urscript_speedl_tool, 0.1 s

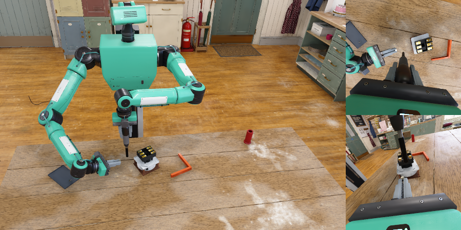R -234 1064 1037, 77 32 55, 57 5 -82, 3. L -186 879 1048, 0 100 1, 99 -1 17, 34. Base. Camera 1166, 3 58 81, 100 -5 0

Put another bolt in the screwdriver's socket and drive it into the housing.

speedl(in_tool([0.049, 0.038, 0.100, -0.06, 0.23, -0.14]), a=5) # right
rq_move(255) # right
speedl(in_tool([-0.001, 0.003, 0.001, 0.00, 0.00, 0.00]), a=5) # left
rq_move(197) # left
set_base([0.000, 0.000, 0.00])
